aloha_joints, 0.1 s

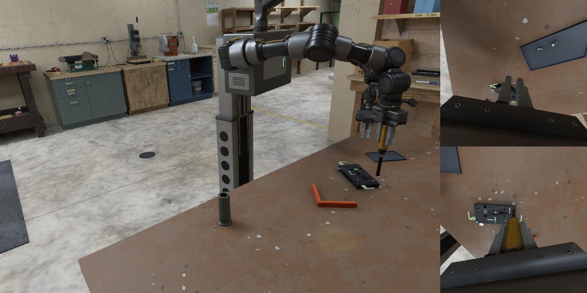R joints 101 1 -130 51 -63 33 84, 671 -143 199, 1 2 -100, 87 -50 0, 28. L joints 81 34 -104 95 -45 0 64, 547 131 99, 9 -45 -89, 99 10 5, 12. Torso joints 762. Base. Camera 857 -1283 624, -60 70 -39, 77 63 -5
[1.418, 0.585, -1.820, 1.658, -0.792, 0.006, 1.122, 0.11, 1.765, 0.021, -2.263, 0.895, -1.101, 0.575, 1.473, 0.25, 0.762, 0.000, 0.000, 0.000]

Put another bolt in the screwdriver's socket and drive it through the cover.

[1.435, 0.516, -1.808, 1.574, -0.922, 0.004, 1.529, 0.11, 1.771, 0.023, -2.261, 0.900, -1.104, 0.576, 1.473, 0.00, 0.760, 0.000, 0.000, 0.000]
